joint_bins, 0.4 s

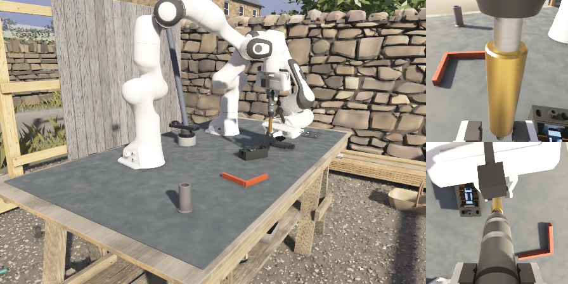R joints 11 4 29 118 -2 59 -21, 492 -9 305, 1 -1 -100, 88 -47 1, 31. L joints 16 33 5 119 84 77 28, 498 -3 133, -32 -93 -19, -94 33 1, 24. Camera 1057 -1378 490, -52 81 -27, 84 54 2

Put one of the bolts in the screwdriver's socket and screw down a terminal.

128 121 128 128 132 134 126 0 125 127 126 128 124 131 128 75
